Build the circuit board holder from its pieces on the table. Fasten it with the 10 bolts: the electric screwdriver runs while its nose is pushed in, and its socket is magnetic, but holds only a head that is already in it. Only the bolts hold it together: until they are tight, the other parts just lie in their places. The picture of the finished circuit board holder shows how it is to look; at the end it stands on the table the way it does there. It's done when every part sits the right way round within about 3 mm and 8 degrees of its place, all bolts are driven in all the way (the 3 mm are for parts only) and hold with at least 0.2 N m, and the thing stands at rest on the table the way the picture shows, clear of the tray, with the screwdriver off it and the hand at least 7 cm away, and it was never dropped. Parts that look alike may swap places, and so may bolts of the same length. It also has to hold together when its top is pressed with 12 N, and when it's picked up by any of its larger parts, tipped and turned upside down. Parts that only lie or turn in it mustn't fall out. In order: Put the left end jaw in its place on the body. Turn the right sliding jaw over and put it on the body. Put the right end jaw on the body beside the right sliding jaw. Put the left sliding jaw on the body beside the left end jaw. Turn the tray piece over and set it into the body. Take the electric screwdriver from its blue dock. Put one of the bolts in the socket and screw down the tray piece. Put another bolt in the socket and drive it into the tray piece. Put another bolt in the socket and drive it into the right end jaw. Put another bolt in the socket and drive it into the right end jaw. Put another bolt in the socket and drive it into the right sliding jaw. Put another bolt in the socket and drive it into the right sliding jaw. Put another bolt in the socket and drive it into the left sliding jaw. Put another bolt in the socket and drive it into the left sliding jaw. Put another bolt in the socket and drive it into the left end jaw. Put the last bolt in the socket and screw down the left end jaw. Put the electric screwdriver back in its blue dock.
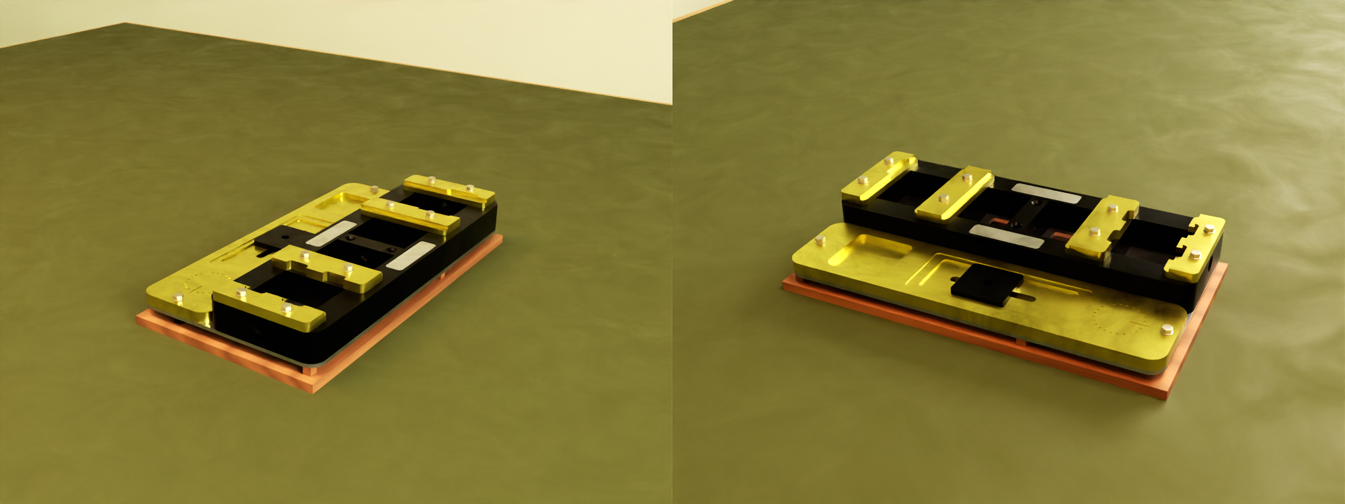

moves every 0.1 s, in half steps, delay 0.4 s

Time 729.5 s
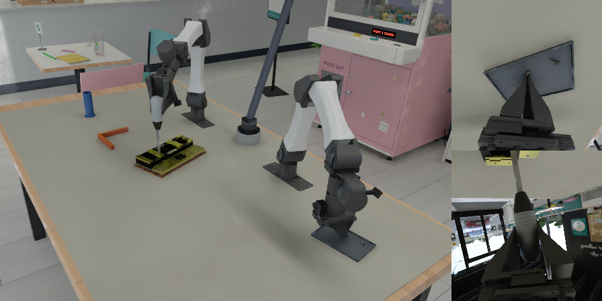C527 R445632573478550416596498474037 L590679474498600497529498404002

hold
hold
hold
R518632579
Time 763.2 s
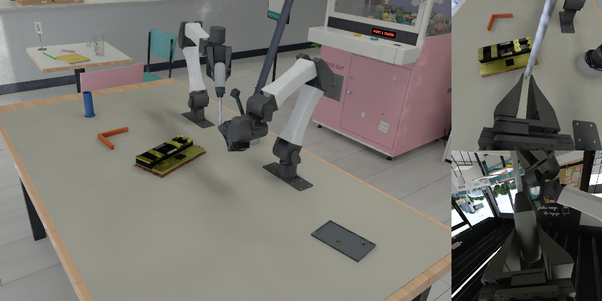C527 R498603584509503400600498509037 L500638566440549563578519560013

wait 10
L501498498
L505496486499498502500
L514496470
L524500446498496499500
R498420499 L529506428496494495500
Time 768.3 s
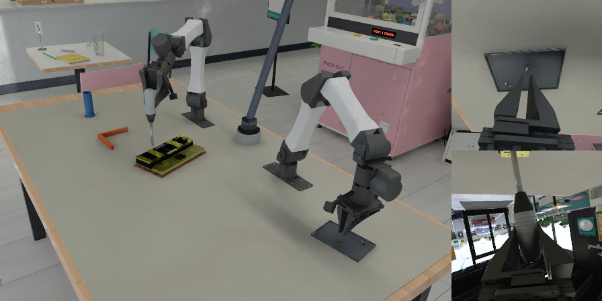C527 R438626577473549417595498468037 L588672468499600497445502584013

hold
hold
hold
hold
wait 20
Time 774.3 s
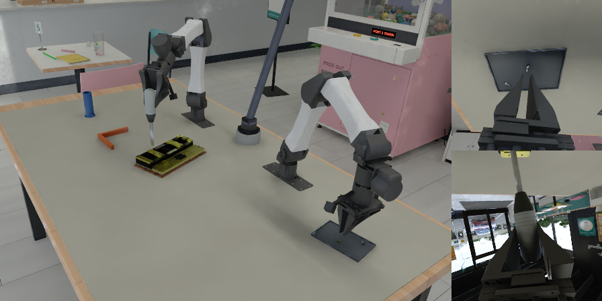C527 R438626577473549417595498468037 L588671468499600497445502584013

hold
hold
hold
hold
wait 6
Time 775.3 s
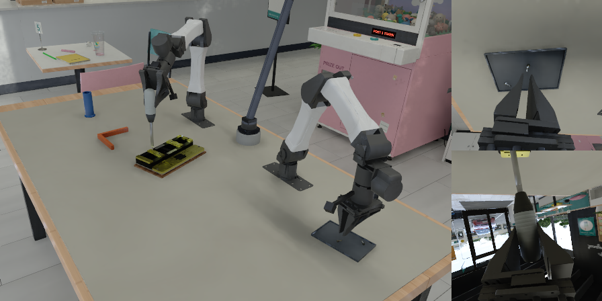C527 R438626577473549417595498468037 L588671468499600497445502584013

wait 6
R493436483477500508500 L505508496500500497500
R494448481480500508500 L500520500501508498500
R492456480483500507500 L495530504503514500500
R491458479484500506500 L493534507504514501500
R490458476 L493530507
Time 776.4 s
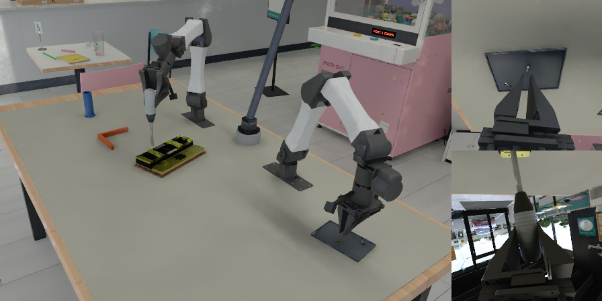C527 R438626577473549417595498468037 L588671467499600496446502584013

R493458475 L495526504
R490454476 L498526503
R490450476 L498526503
L497526505
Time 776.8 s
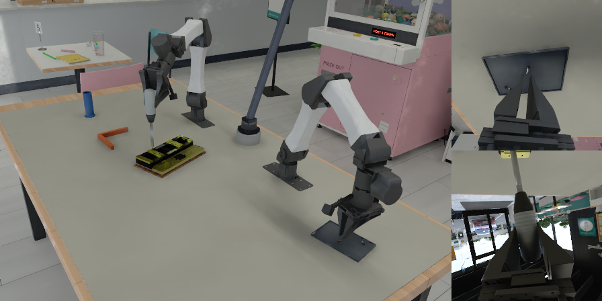C527 R439627577473550418595498468037 L588675467499600496451503587013

R491450474 L497524508506502499500
L497520508
R489450475
R489450475 L497520508507502500497
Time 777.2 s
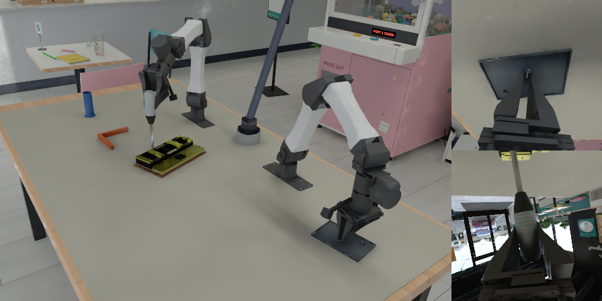C527 R438628577473551418595498468037 L588678467499600497451502587013

R490450473
R491448474 L497520508507502500497
R491444474 L497520508
R490444473 L496520509507502500497
hold
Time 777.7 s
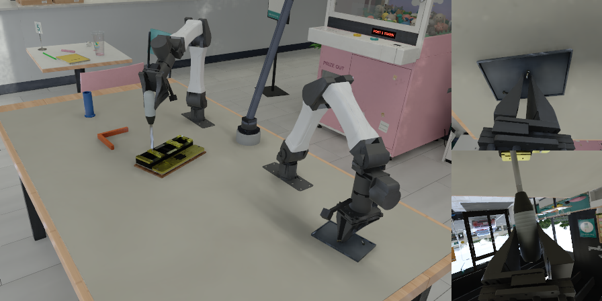C527 R438628577473551418595499468037 L588678467499600497451502587009

R491444474
R491444474
hold
L496522509507502500506
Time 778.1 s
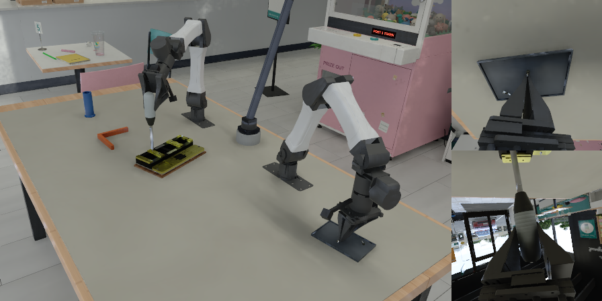C527 R438629576473552419595499468037 L588678467499600497451502587001

hold
hold
hold
hold
hold
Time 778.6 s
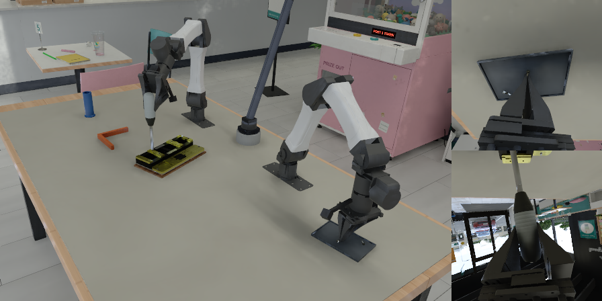C527 R438629576473552419595499468037 L588678467499600497451502587002

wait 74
R491446474 L497520508
R494464484485500504500 L497510508504502501500
R498488496492500501500 L498494503503502500500
R504512508501500498500 L497480500501502498500
R508532520508502496500 L499466494498502499500
R512558535519502491500 L493456493496504499500
R513584551528502488500 L485450494493508503500
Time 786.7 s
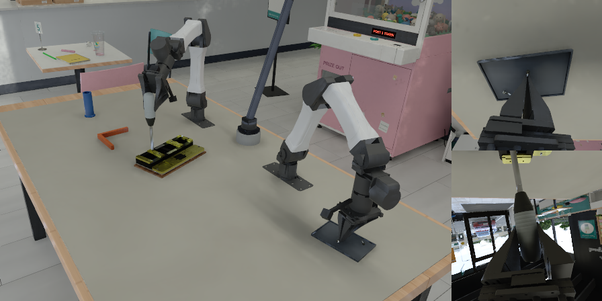C527 R438630576473552419595498468037 L588677468499600497451502587002

R521608564538500485500 L474450499492510504500
R526628575547502479500 L468452500494512505500
R526634577552502478500 L447462509496518509500
L421472522498528516500
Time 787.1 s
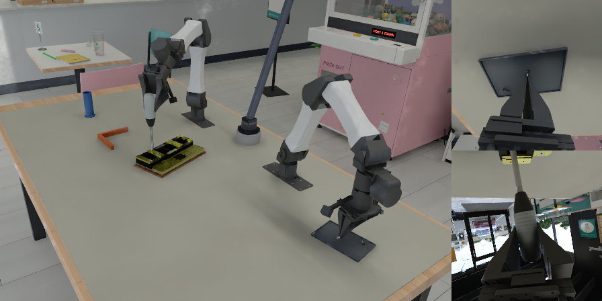C527 R438631577473551419595498468037 L586673468497600498453501588002

L404478532501534520500
L399484541504538522500
L403486547504536522500
R528630574 L406486549503536524500
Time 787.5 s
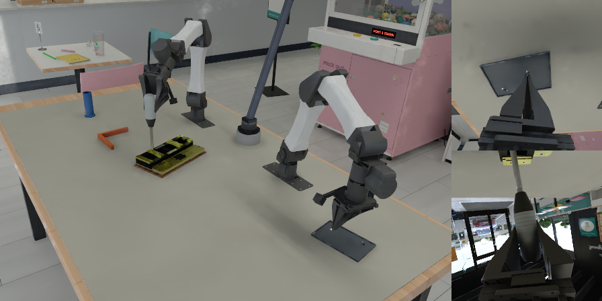C527 R438632578473551418594498467037 L578668470491600497462499592002

L409482553501536523500
L413476554501536523500
L416474560500536524500
R527630576 L418474564501536526500
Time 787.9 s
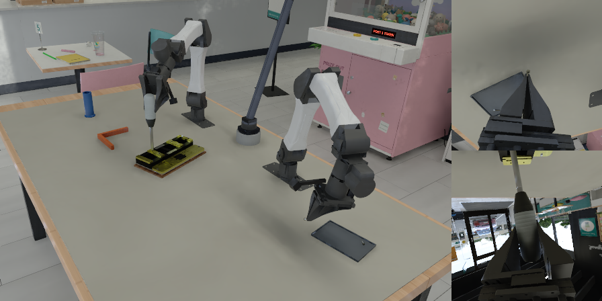C527 R438632577473551418595498467037 L560666477477597503485493599002

L421478569501536526500
L423478570501536526500
L426476573501534526500
L428472577503534527500
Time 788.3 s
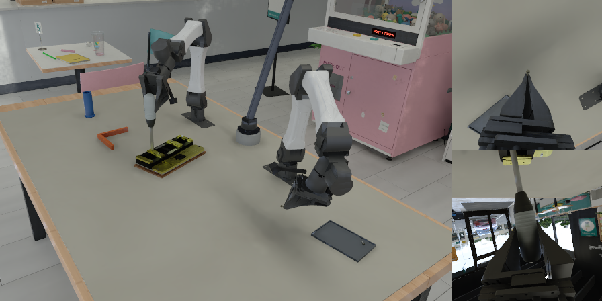C527 R438632578473551418594498467037 L545662487465593510508492599002

L432470582503534527500
L437472585503534527500
L444472586505532528500
R527630573 L449472586504532530500
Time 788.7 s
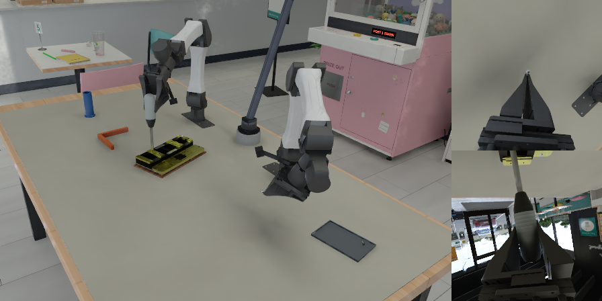C527 R438632578473551418594498467037 L531659499454586520531494595002

L453470587504532530500
R527632573 L457470585504530530500
L460468587505530531500
R527630576 L464468589506530529500
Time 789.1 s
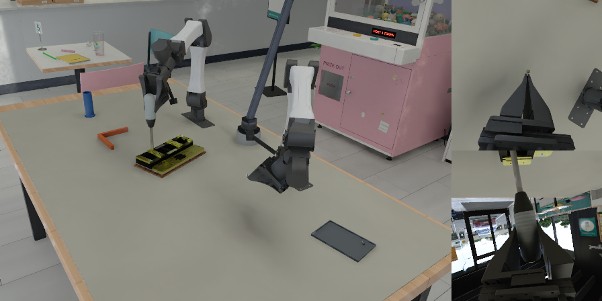C527 R438632578473551418594498467037 L521654514445577533550499586002

R527630576 L470464594508530530500
R528632574 L476460593507528532500
L485464583506524529500
R526630575 L493470569505518523500
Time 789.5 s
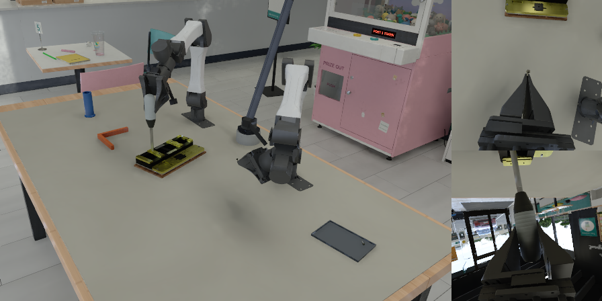C527 R438632578473551418594498467037 L513649529440565546566508575002

L498478555506514519500
R527630576 L499482543504510515500
L498488528503508510500
L500492514
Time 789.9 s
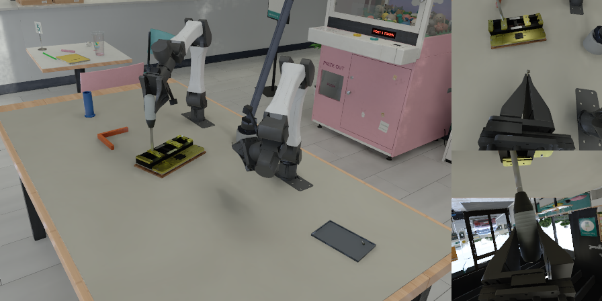C527 R438632578473551418594498467037 L510643543438553558575518564002

hold
hold
hold
hold
